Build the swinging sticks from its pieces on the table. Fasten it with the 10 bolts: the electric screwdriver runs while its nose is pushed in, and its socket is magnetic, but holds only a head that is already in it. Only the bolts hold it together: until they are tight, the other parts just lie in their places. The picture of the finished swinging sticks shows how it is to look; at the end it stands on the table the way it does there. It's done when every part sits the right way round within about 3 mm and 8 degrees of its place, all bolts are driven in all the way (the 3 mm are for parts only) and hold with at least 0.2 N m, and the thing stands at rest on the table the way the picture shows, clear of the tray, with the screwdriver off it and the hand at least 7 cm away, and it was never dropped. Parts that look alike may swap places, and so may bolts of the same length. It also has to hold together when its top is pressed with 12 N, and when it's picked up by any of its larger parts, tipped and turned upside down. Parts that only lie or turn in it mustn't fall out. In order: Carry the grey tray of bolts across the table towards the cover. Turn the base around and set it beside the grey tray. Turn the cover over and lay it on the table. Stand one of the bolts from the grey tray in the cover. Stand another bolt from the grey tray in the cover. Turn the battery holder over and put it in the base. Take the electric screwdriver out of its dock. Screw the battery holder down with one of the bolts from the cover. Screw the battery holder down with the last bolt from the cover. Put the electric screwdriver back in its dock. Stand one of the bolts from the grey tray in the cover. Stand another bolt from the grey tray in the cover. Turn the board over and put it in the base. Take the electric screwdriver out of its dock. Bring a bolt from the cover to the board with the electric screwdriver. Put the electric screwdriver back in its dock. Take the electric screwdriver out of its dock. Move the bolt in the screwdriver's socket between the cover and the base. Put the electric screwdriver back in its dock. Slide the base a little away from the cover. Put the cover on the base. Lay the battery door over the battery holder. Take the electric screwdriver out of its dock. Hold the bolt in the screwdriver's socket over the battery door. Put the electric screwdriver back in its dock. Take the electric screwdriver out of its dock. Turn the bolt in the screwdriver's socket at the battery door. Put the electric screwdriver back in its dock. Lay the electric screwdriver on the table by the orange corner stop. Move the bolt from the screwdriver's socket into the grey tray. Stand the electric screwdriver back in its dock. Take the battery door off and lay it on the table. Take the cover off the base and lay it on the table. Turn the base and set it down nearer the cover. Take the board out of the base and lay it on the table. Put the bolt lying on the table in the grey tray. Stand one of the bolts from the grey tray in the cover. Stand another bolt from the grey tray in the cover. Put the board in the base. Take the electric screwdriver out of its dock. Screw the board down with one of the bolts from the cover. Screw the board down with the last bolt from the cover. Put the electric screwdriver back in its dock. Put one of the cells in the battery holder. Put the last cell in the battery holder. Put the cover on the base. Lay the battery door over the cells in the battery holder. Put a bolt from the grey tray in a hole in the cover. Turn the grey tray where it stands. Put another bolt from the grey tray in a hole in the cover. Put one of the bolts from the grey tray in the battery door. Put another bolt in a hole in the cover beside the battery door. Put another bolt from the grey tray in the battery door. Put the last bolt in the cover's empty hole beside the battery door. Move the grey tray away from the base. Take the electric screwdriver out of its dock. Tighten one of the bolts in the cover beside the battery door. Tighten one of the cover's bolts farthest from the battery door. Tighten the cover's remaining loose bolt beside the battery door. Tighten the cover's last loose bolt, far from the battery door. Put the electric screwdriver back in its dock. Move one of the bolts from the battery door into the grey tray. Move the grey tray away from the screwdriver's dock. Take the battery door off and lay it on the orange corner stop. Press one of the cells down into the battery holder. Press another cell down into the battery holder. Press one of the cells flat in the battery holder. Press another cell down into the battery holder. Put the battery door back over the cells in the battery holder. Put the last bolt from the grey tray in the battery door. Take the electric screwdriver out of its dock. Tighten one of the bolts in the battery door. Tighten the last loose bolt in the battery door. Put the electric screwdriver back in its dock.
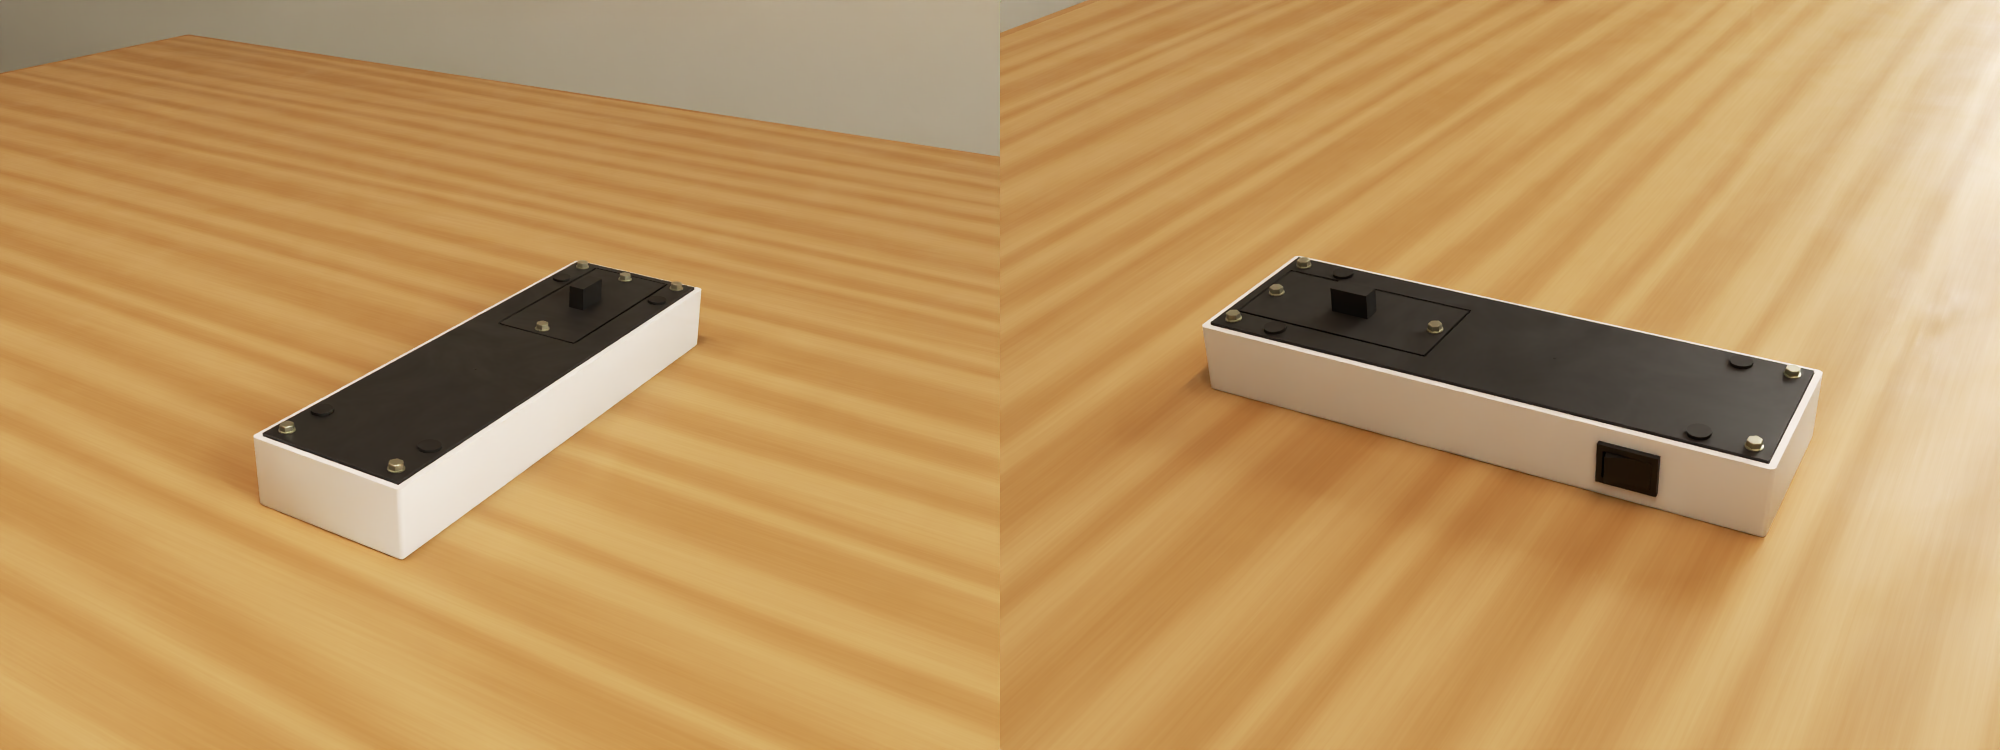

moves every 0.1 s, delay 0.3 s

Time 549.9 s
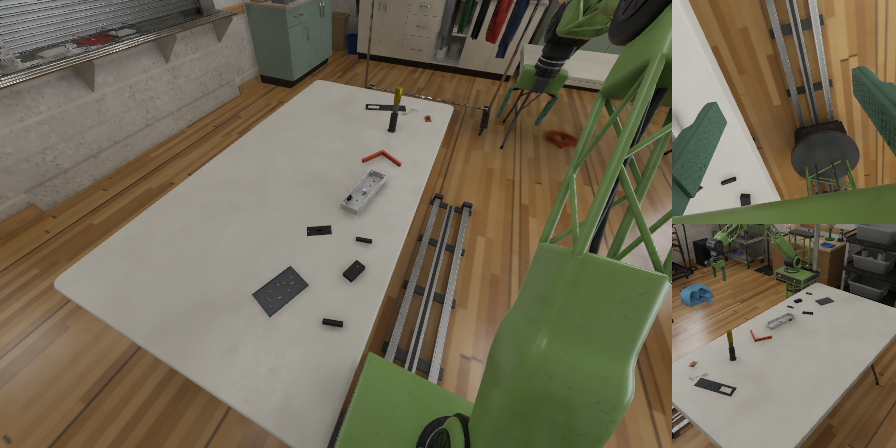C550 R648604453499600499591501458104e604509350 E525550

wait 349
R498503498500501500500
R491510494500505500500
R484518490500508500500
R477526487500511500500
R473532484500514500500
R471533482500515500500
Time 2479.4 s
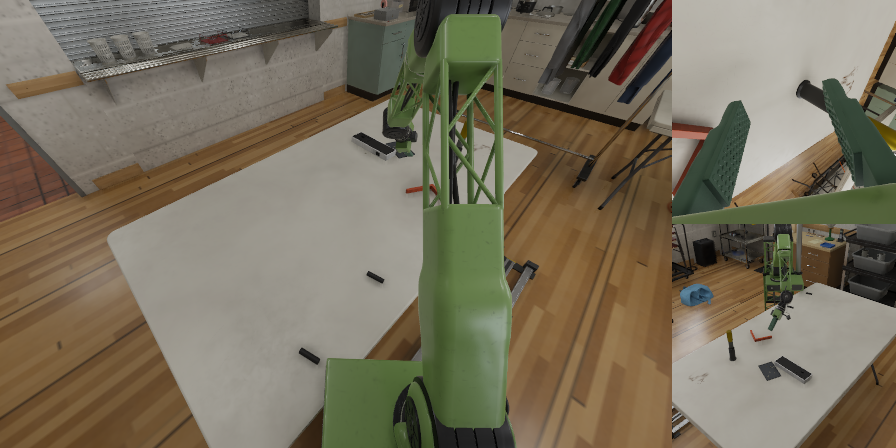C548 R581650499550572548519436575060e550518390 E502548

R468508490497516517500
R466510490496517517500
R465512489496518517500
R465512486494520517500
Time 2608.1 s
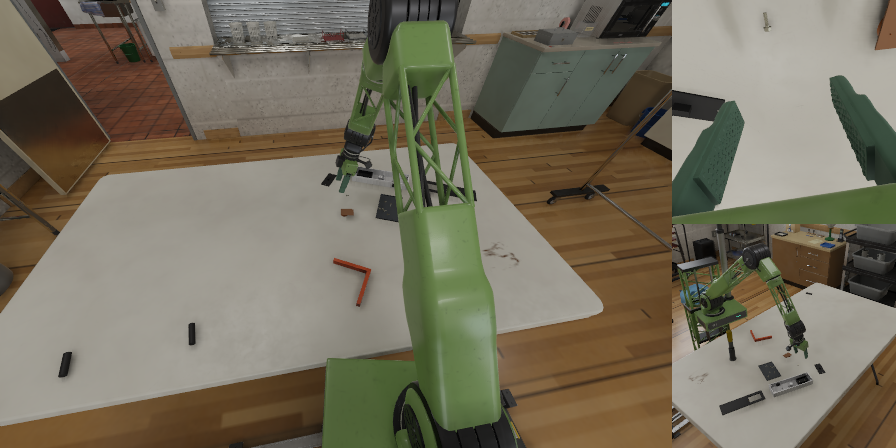C548 R502672461472596495517500401070e530521391 E502548

R515508504501507486469
R511506503501505490500
R507504502501503493500
hold
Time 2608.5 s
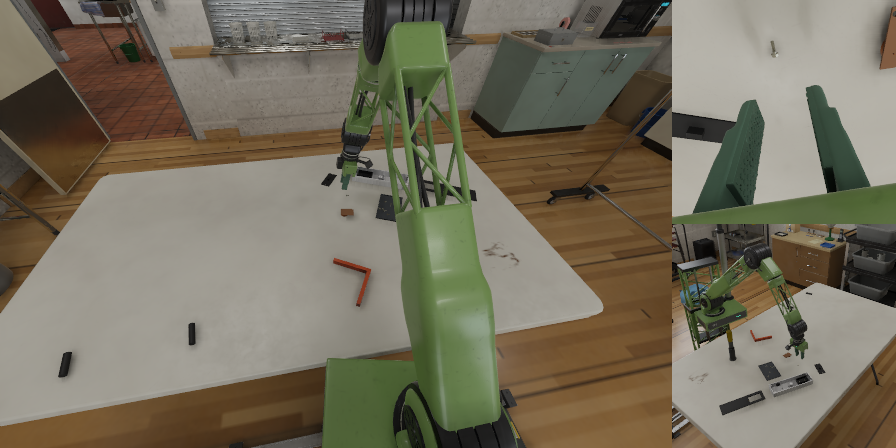C548 R507674462486599498509499400027e527521391 E502548

R501500500
hold
hold
hold
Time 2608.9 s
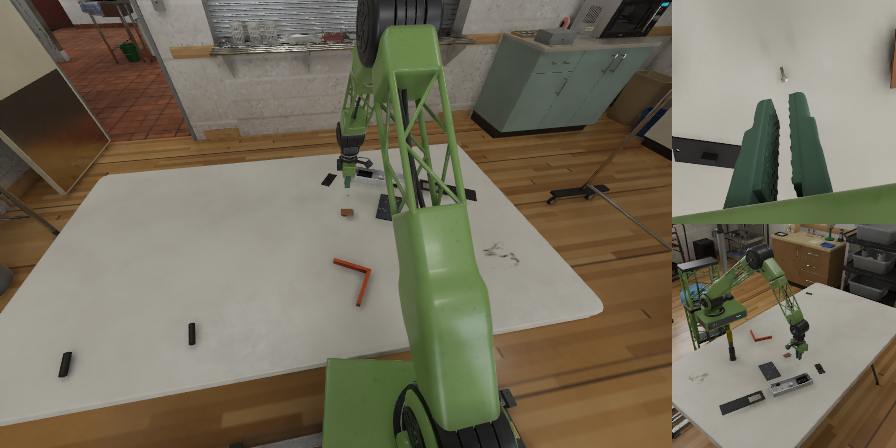C548 R511676463497600500504500400011e525522391 E502548

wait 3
R500501500
R500508499
R500517499501501499500
R500520500
R500518499500500500500
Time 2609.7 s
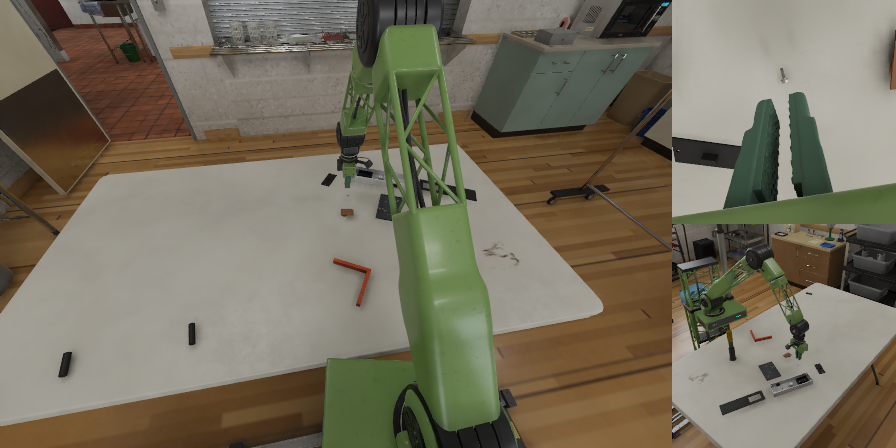C548 R511676463497600500504500400011e525522391 E502548

R500516499
R500514499
R500508500
R500504501
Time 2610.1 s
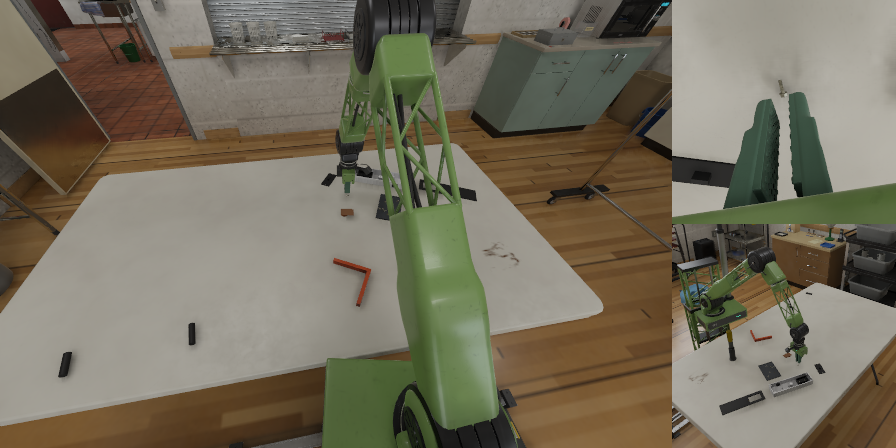C548 R511684463498600500503500400011e524527395 E502548

hold
hold
hold
hold
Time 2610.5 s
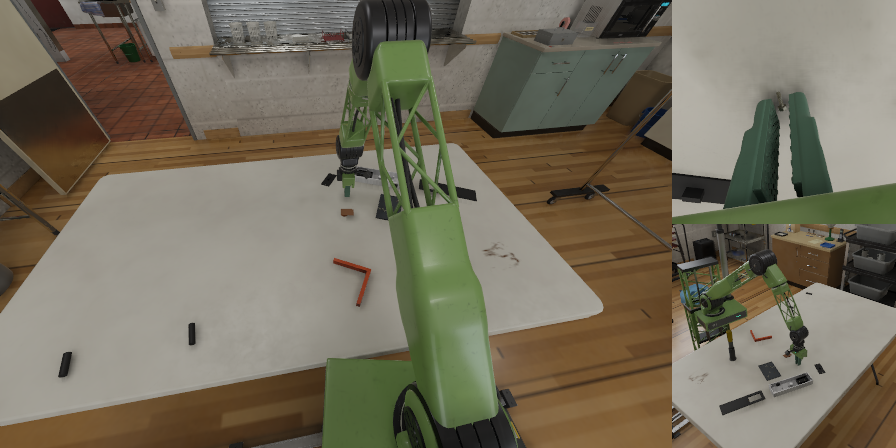C548 R511688463498600500504500400011e523529397 E502548

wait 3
R500501500
R500502500
R500504500
R500505500500500500489
R500504501
hold
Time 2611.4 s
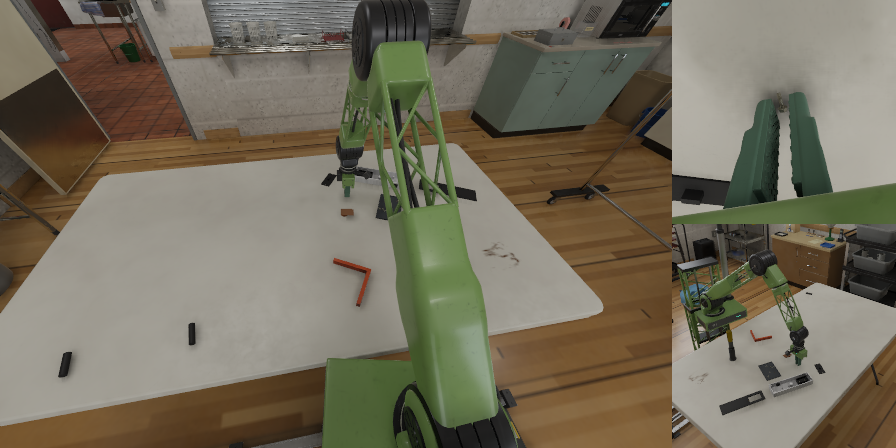C548 R511689463498600500504500400011e523530397 E502548

hold
hold
hold
hold
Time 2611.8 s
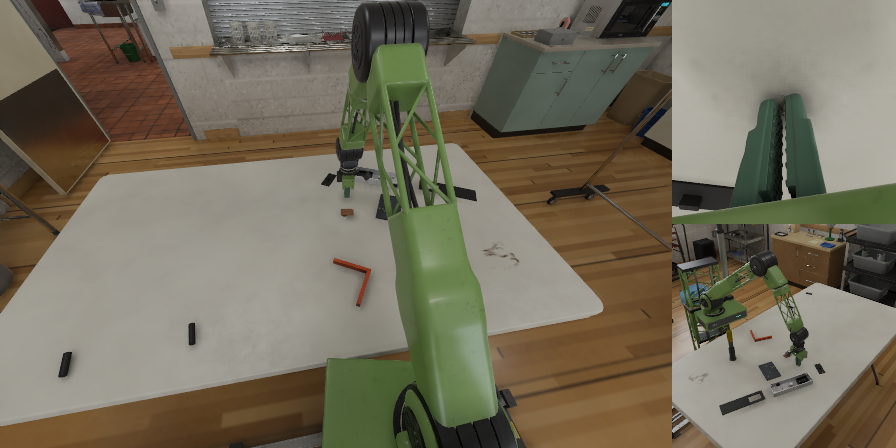C548 R511690463498600500504500400006e523531398 E502548

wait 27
R500498500
R500487500
R503475499
R512474494500499500500
R523482489500498500500
R535493483500497500500
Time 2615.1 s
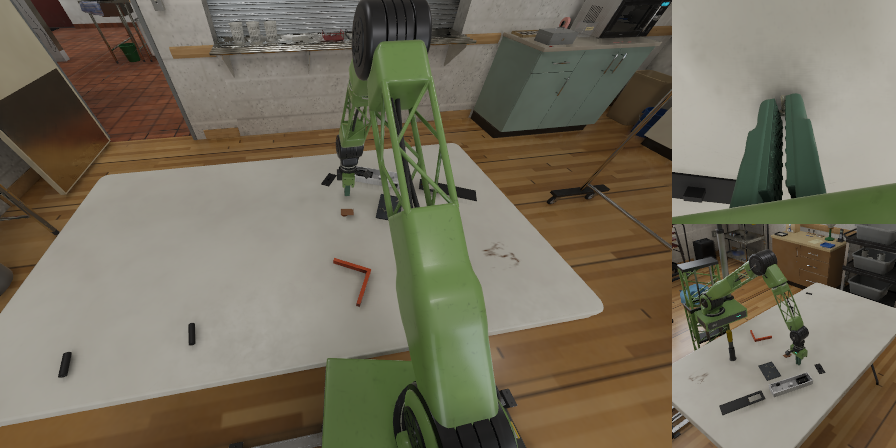C548 R511686463498600500504500400006e523529397 E502548

R544500477500497500500
R547505474500497500500
R546505474500496500500
R545504475499496500500
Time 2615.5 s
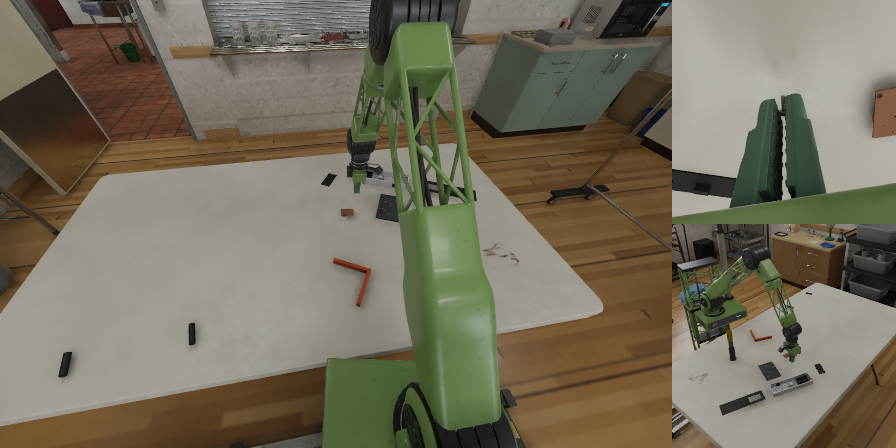C548 R523680457498600501507501400006e530521391 E502548

R544504476499497499500
R539504480500497499500
R531504484500497499500
R521505490
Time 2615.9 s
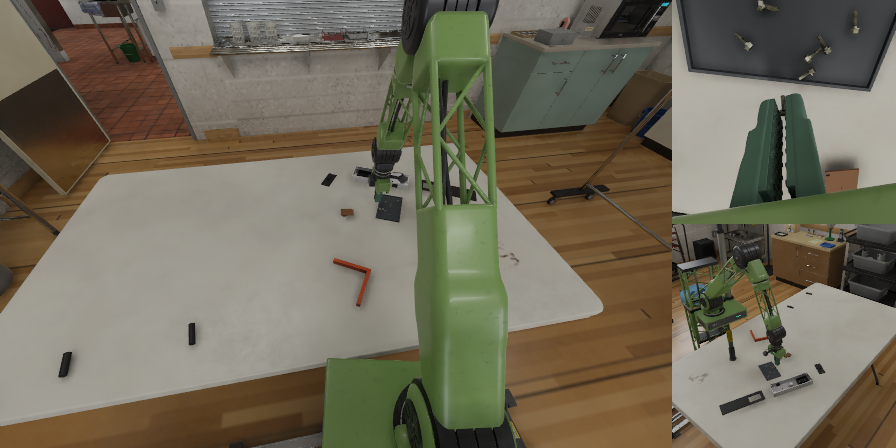C548 R544682446498600501513501401006e544517389 E502548

R512507495
R506510499
R503512501
R501510501
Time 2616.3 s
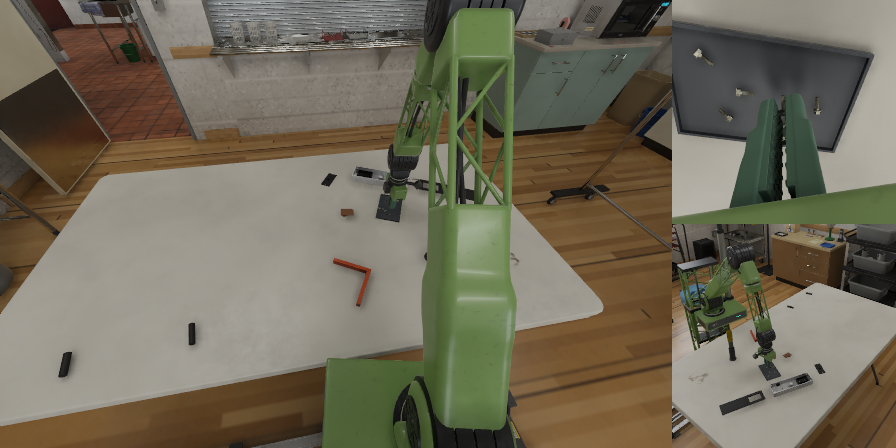C548 R556684440499600501516501401006e553516388 E502548

R500507501
R500504501
hold
R500501500
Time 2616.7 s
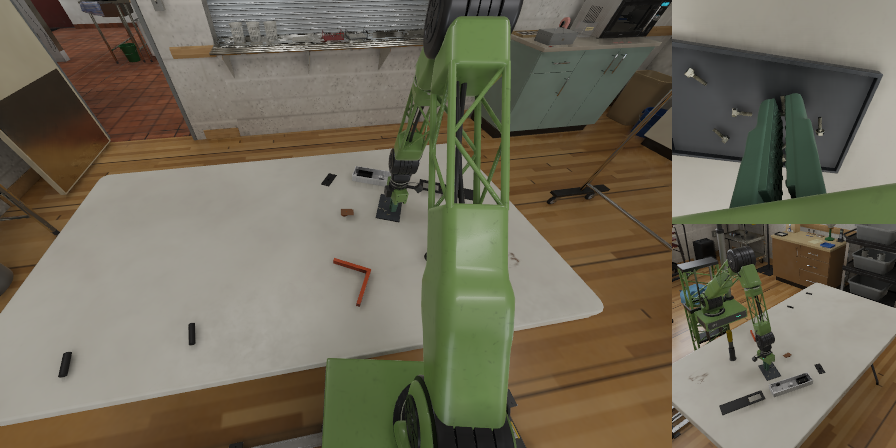C548 R557689440499600500516501401006e555519391 E502548

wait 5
R500501500500500500514
R500501500500500500506
hold
hold
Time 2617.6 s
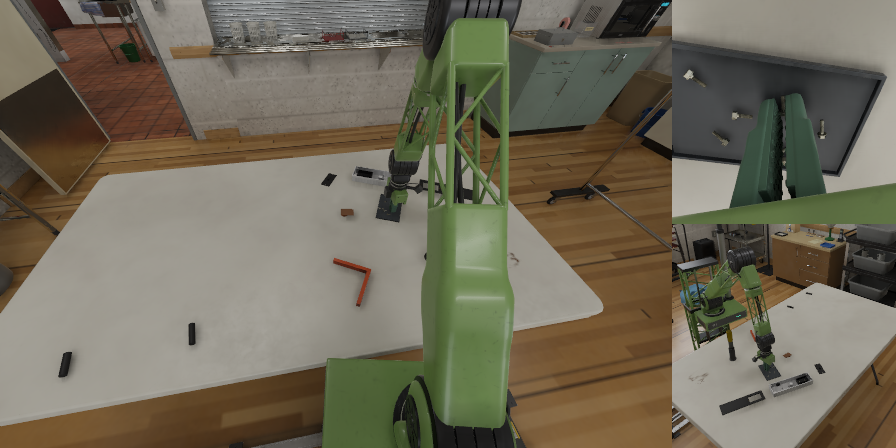C548 R557689440499600501516501401006e555520391 E502548

hold
R500493500500499500500
R500482500
R499476499500495500500
R498479496500487500500
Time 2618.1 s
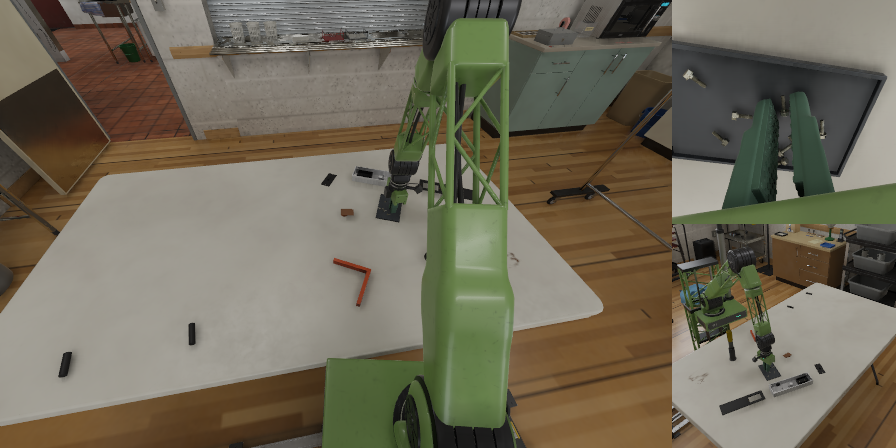C548 R557689440499600501516501401012e555520391 E502548

R497483495500481500500
R497486493499477500540
R496489493499475500540
R496488492499475500540
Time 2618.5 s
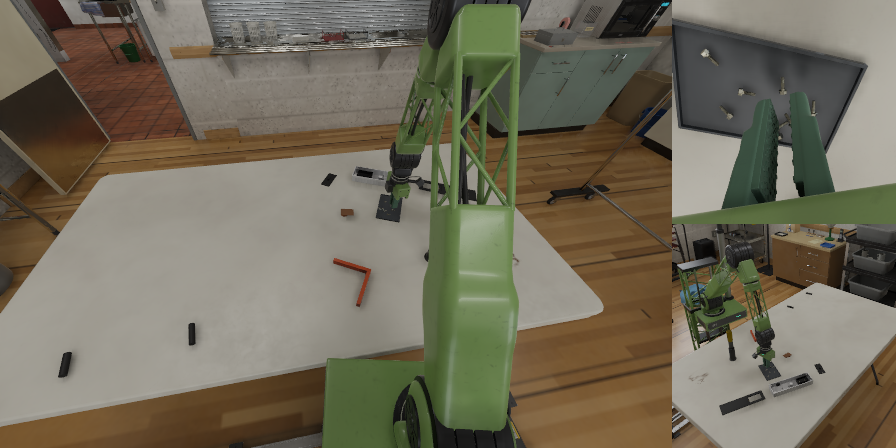C548 R557681439499600501526501403012e554514385 E502548

R496488492499475500536
R496489493499474500538
R496488494500474500500
R496488494500475500521
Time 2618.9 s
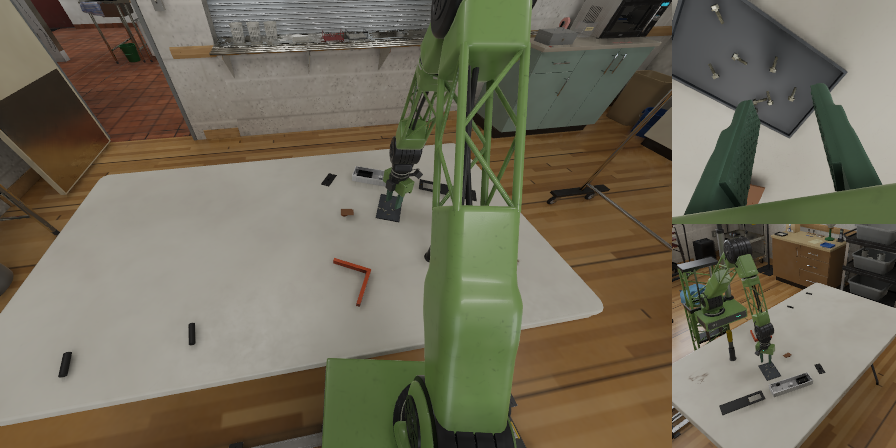C548 R555675436499600499559500419049e553509381 E502548

R497490494499477500500
R496491494499479500505
R497493495500483501500
R498495496500489501500
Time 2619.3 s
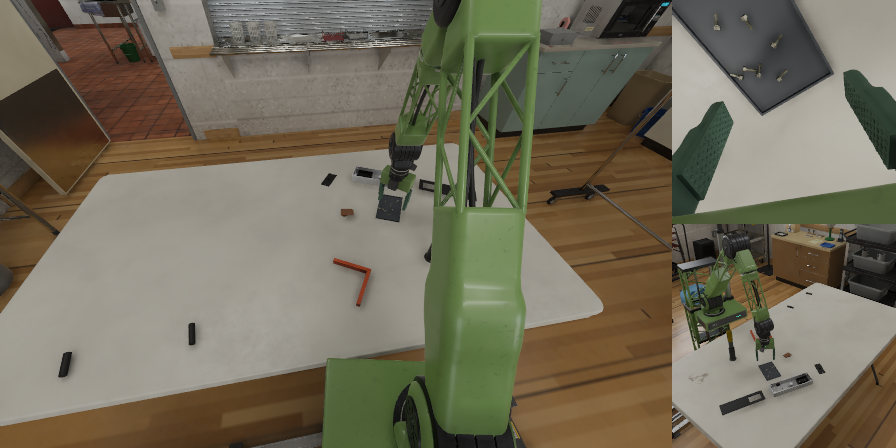C548 R553670433500600499586500449099e552504376 E502548

R499498498499494500500
R499498499499497500500
R499499499500499500500
hold
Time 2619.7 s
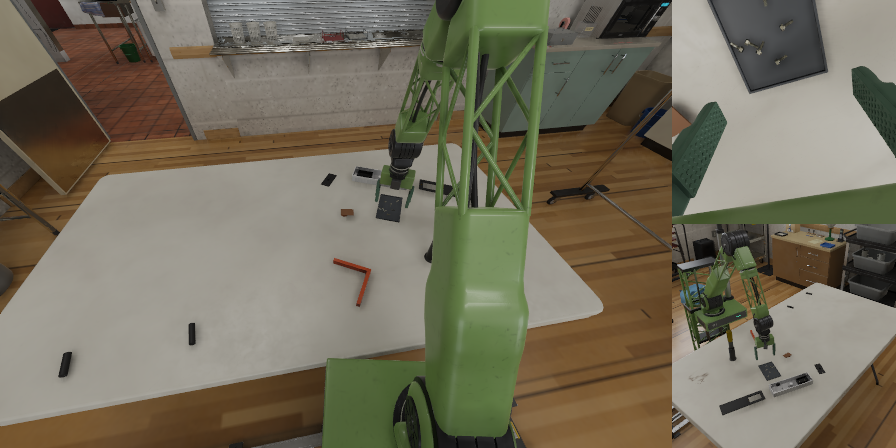C548 R552666430500600499596500473104e551502373 E502548

R500500500
hold
hold
hold
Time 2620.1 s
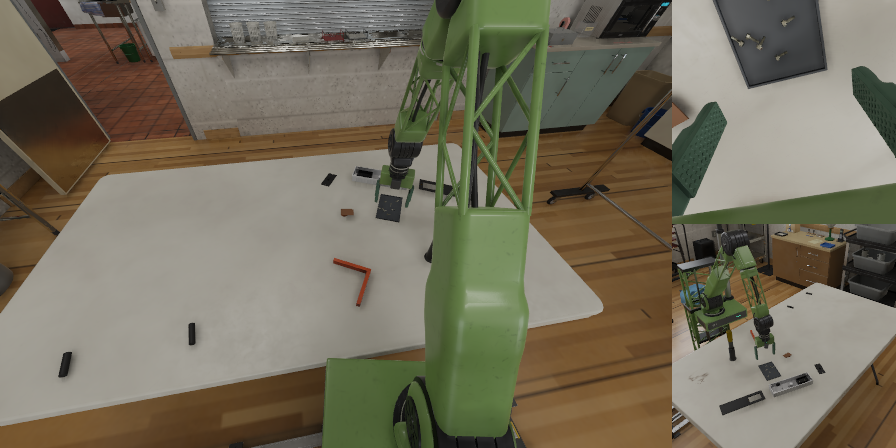C548 R552666430500600498597500476104e551501373 E502548

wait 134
R500501501500497498496
R502503502499492495500
R503506503498487492491
R504508503498482489500
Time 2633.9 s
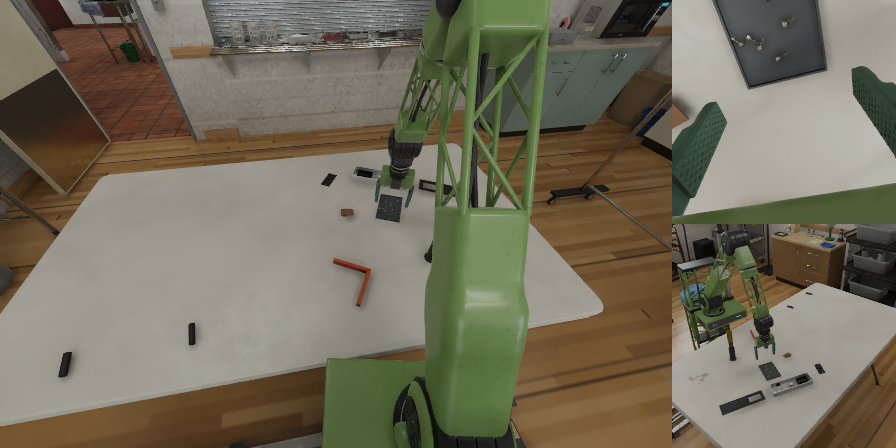C548 R552666430500600498597499476104e551502373 E502548

R504508503496479486492
R505507503495478485500
R506507504494478485493
R507507504492478485500
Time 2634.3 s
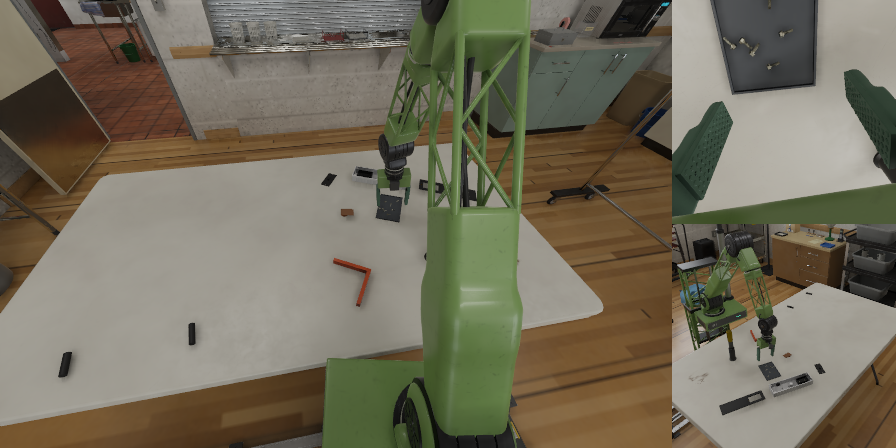C548 R553669431515599497599485499087e547504375 E502548

R507507504490478485493
R506507504489479485500
R506507504489480486492
R505507504487480486500
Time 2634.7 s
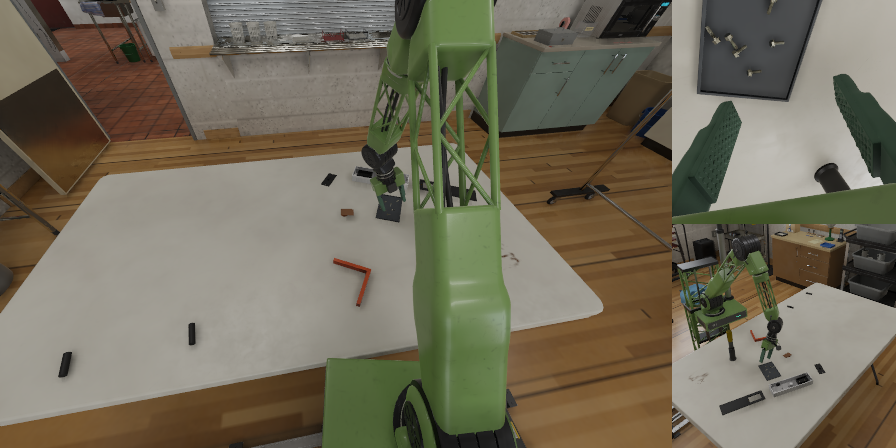C548 R556672432538592495588466534071e539509381 E502548

R505505504486481485493
R504506506485482485500
R505505505484482486493
R505505504483483486500
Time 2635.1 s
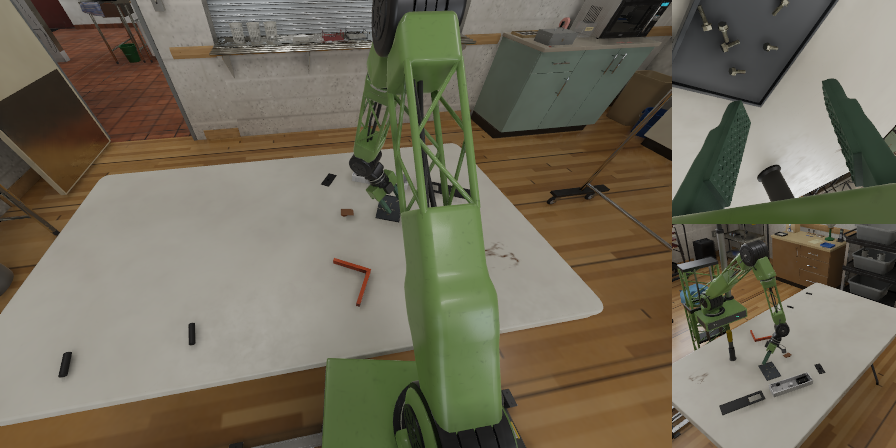C548 R559675434558581494563459566054e531517387 E502548

R505505504482484486493
R503506505481486486500
R503505504481487486491
R503505503482489487500
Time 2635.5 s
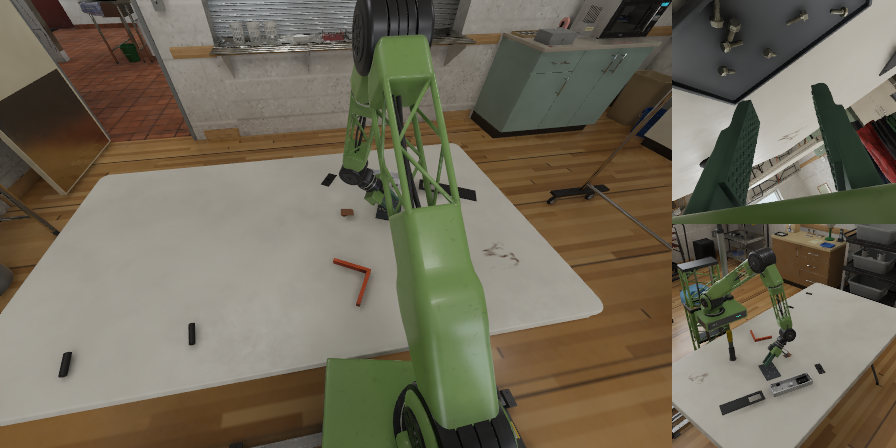C548 R561677436576565494534469589038e523527395 E502548

R502504503485491490500
R502502502489494493500
R501501501493497495500
R501501501497499497500
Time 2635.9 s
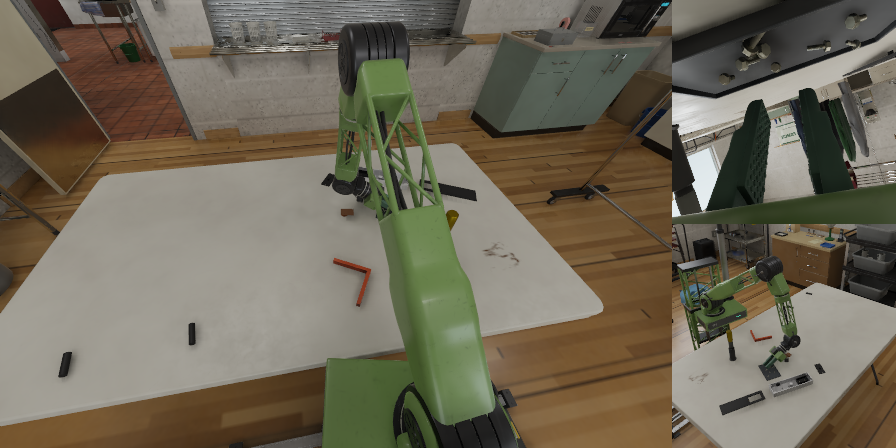C548 R563679438588547493512492599024e517539402 E502548

R501500500499499499500
hold
R500500500
hold
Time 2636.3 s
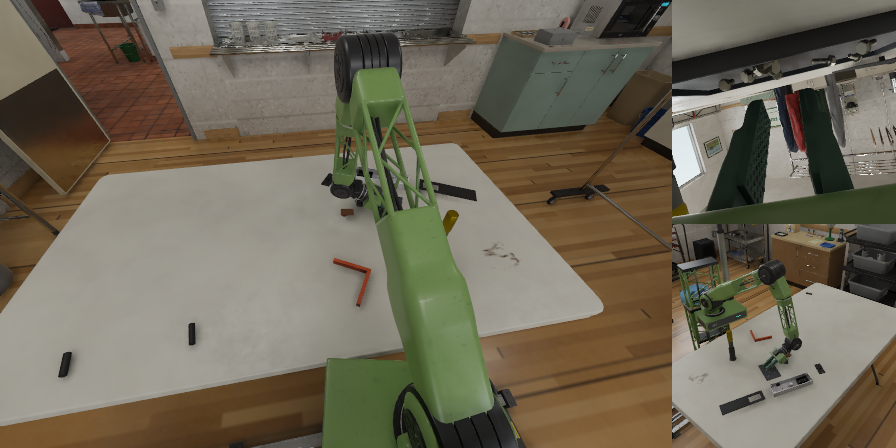C548 R563680438591541493508500600024e515544405 E502548

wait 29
R500500500500500500493
R500503501
R500506501500500500487
R499507502500499500500
R499507502
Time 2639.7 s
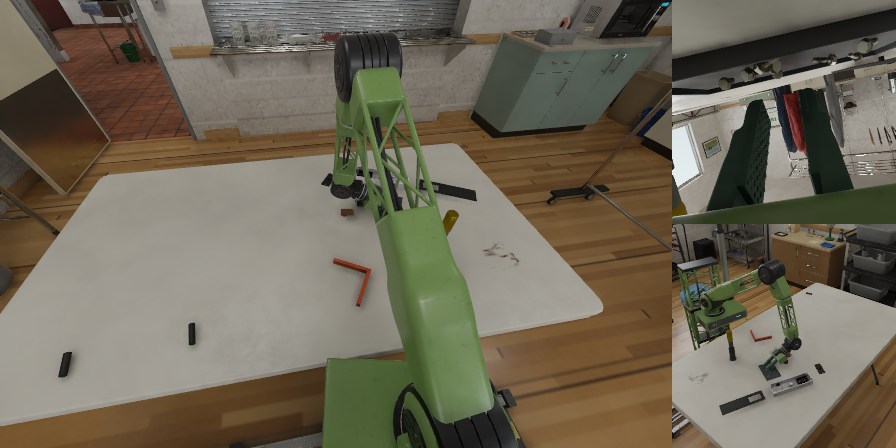C548 R564680438591541493507500600019e515544405 E502548

R499506501
R500504501
R500503500
R500504500
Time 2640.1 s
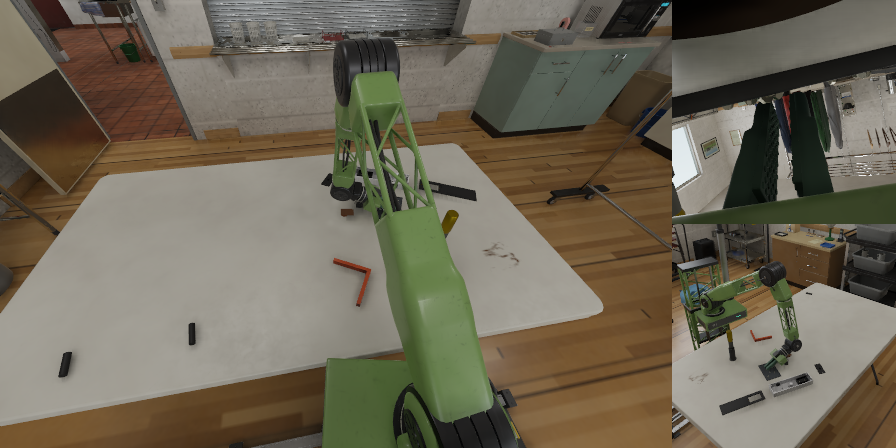C548 R563683439591541494506500600011e514546406 E502548

hold
R500502500500500500489
hold
hold
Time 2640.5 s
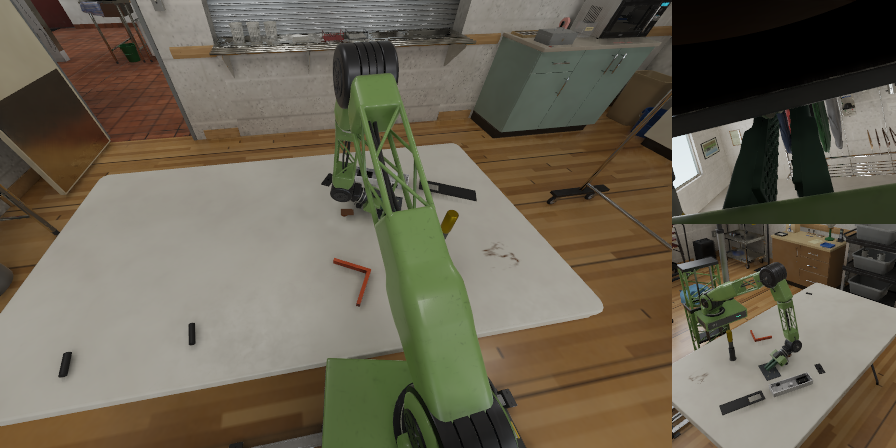C548 R563684439591541494506500600011e514547407 E502548

hold
hold
hold
hold
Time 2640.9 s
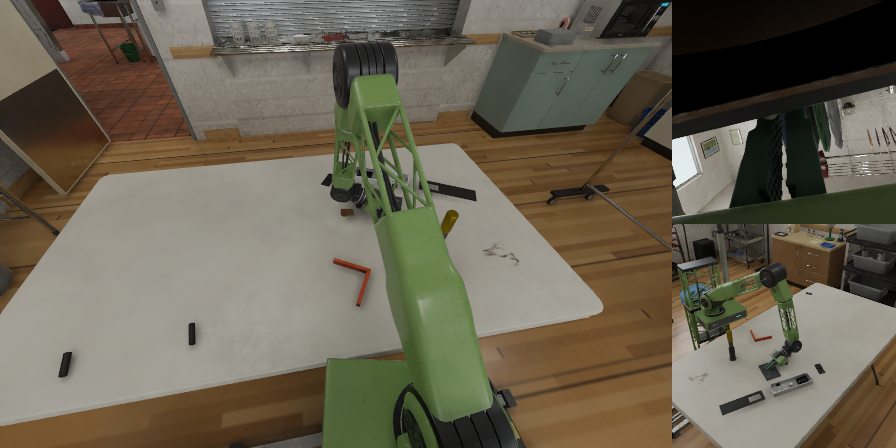C548 R563684439591541494506500600006e514548407 E502548

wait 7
R500498500
R501489501500500501500
R506482505500500504500
R516487516500500513500
R524497526500501521500
R528500530501501526500
R528500532501500527500
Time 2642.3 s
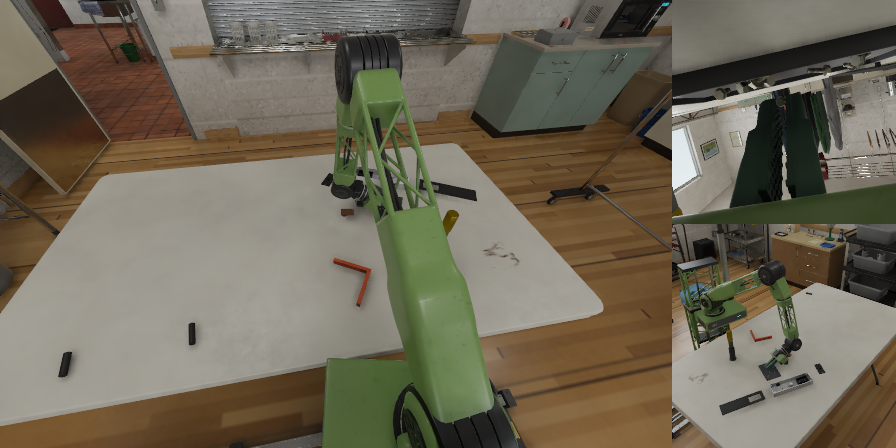C548 R564680440590543494506500600006e516543405 E502548

R528498532501500528500
R526498531501500527500
R524498529501500525500
R521500528501500523500
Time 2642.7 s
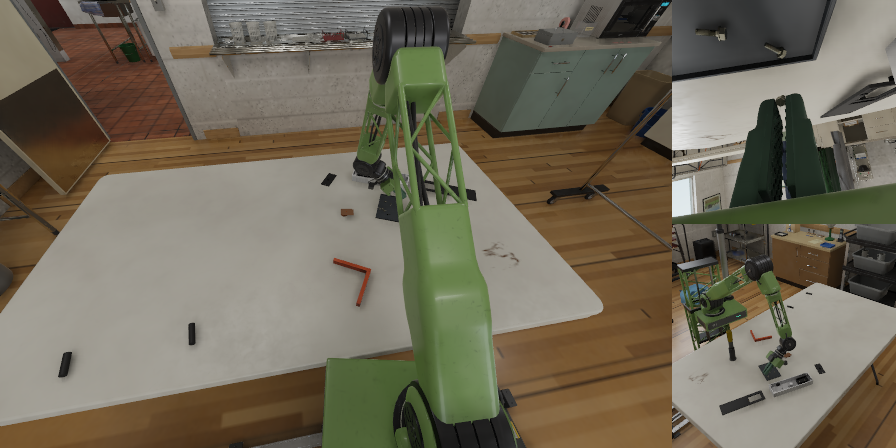C548 R575679453569572494507502600006e537532401 E502548

R520500526501501522500
R518499526501501522500
R517499526501500522500
R518498527501500522500
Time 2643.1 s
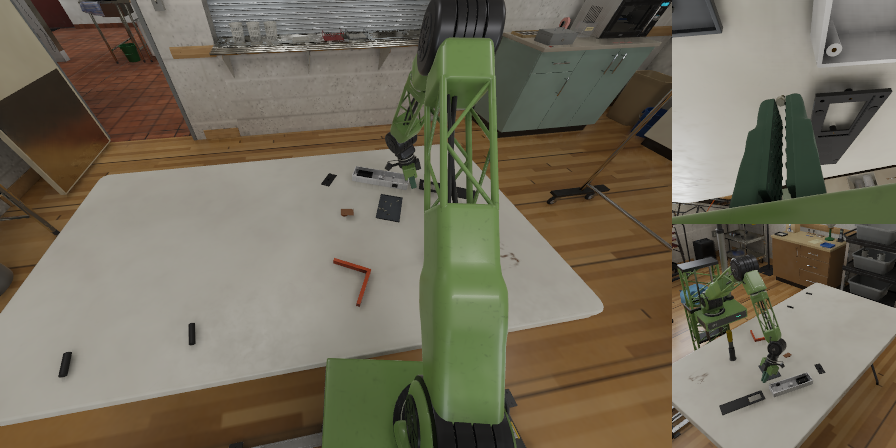C548 R586678466538592494506504600006e558529398 E502548

R518497526501501522500
R514498520501501517500
R509499512500500511500
R504499506500500506500
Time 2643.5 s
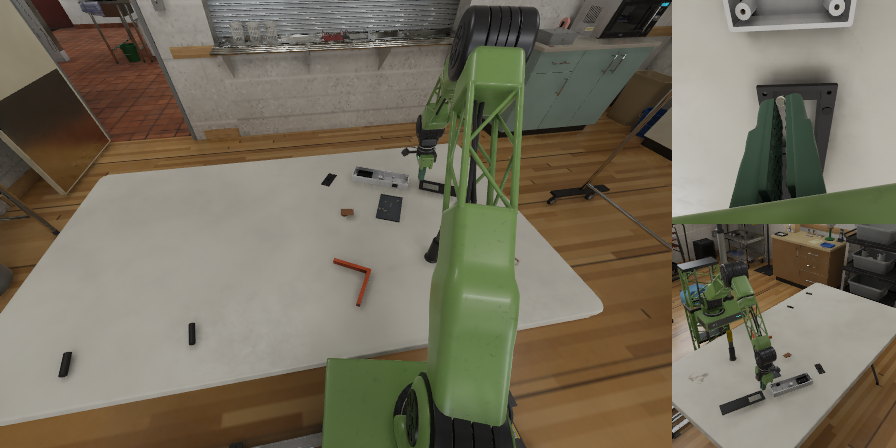C548 R594677478507600495505504600006e575533400 E502548

R502500502500500503500
hold
hold
hold
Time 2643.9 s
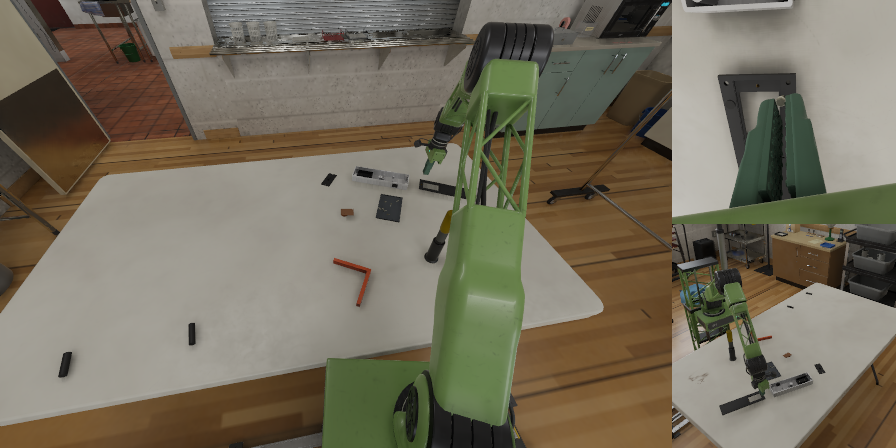C548 R598676484488599496505505600006e585539401 E502548

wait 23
R500501500
R500505501
R500510501
R500512501
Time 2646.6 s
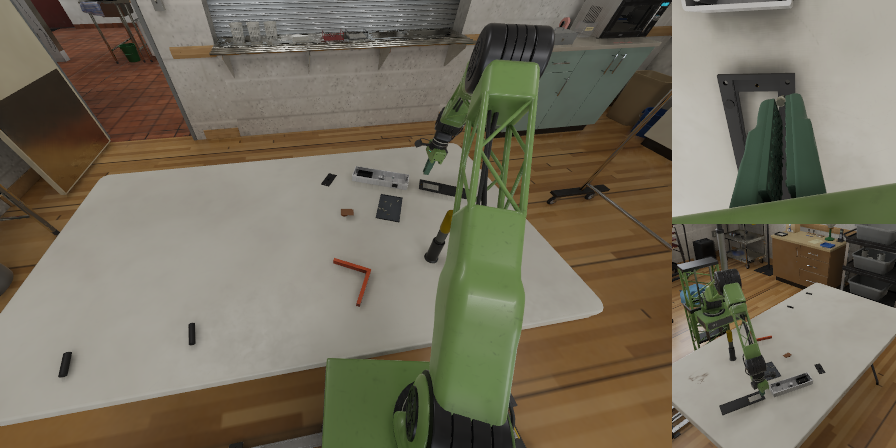C548 R599676485487599496505505600006e585539401 E502548

R500511500
R500510501501501500500
R501509501
R500506500
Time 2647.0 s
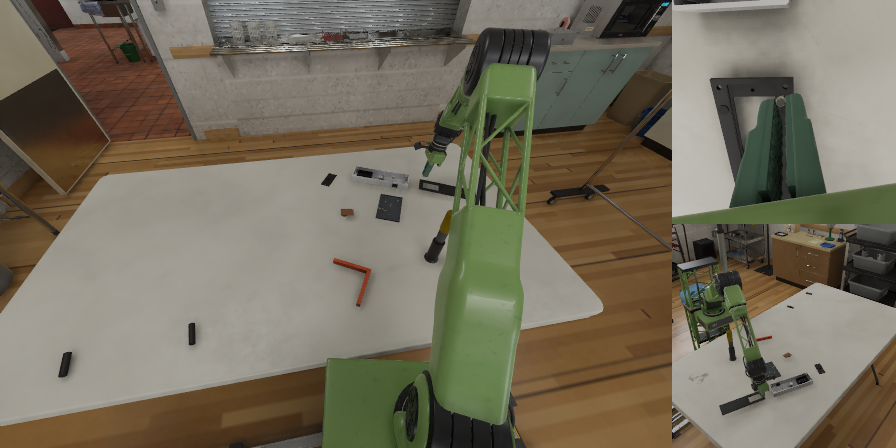C548 R599680485487599496505505600006e585542403 E502548

R500503500
hold
hold
hold
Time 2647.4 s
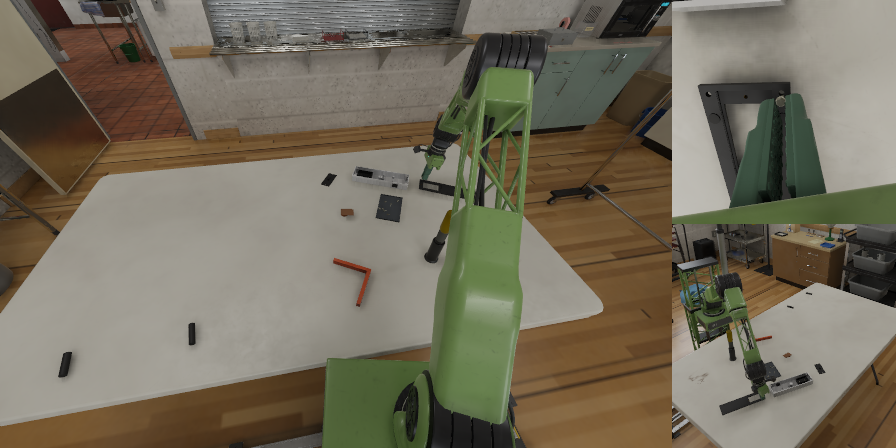C548 R599683485487599497506504600006e586544404 E502548

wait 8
R500501499
hold
R500500500
hold
hold
